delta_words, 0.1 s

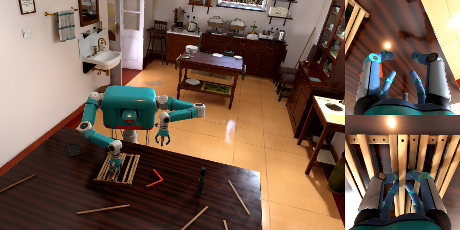R -292 1267 1392, 0 100 -4, -65 3 76, 19, tips 0 -16 123, 16 0 122, 0 16 122, -17 0 123. L 20 1139 1597, -1 100 0, 12 0 99, 50, tips 0 32 123, 32 0 123, 0 -32 123, -31 0 123. Base. Camera 2069, 4 49 87, 100 -8 0

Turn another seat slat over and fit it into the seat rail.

R right 0 close 15t500503499i496502499m499494497r505502498 L open 1t500500500i501500500m500500500r500500500 B500500500
